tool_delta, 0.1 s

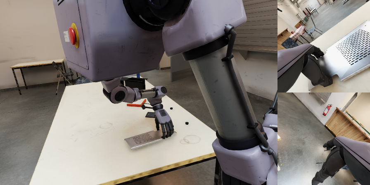R 504 279 436, 0 100 0, 85 0 53, 96, tips 15 -12 123, 26 105 124, 5 106 125, -16 106 122, -40 102 103. L 94 577 908, 0 100 -1, -40 1 92, 67, tips 15 -6 124, 24 -89 125, 5 -87 125, -15 -90 121, -36 -85 109. Base. Camera 591, -2 33 94, 100 7 0

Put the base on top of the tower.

R500500500t500500500i500500500m500500500r500500500l500500500 L500500500500500500485t501487500i500507500m500502500r500502500l500502500 B500500500
